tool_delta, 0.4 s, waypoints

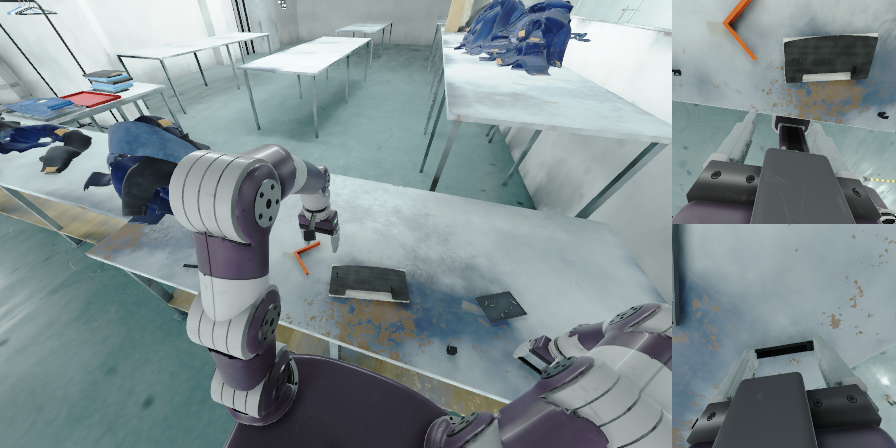R 611 802 176, 0 100 0, 67 0 -74, 81. L -44 510 422, 4 100 0, 95 -4 -32, 76. Base. Camera 830, 0 71 70, 100 0 0

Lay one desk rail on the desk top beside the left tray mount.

R483434476512498473490 L544516559471511505478 B500500500
